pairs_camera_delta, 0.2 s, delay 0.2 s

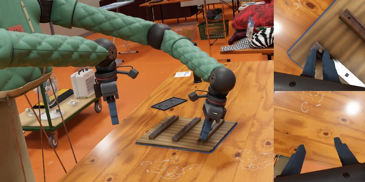R -72 82 1285, 15 95 28, 13 26 -96, 60. L 237 154 1441, -25 91 32, 5 -32 95, 14. Camera 635, -15 -95 -29

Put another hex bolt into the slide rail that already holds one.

R: position x=+0 y=+0 z=+0 | L: position x=-6 y=-32 z=-5 rotation rx=+0.0 ry=-1.5 rz=-0.2 grip=+12
